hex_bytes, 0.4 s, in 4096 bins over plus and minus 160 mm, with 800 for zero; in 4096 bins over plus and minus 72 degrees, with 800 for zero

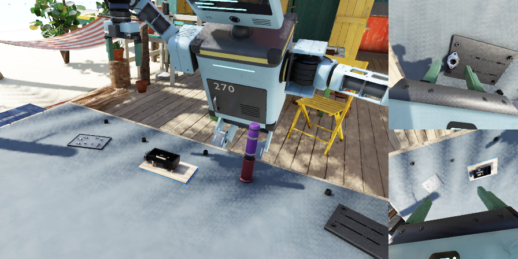R -231 209 882, 0 100 0, 88 0 -47, 110. L 546 508 429, 0 100 0, -72 0 69, 55. Base. Camera 566, 2 47 88, 100 -4 0

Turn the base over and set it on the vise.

8008008008008008000007F47F88E18008008008F5800800800
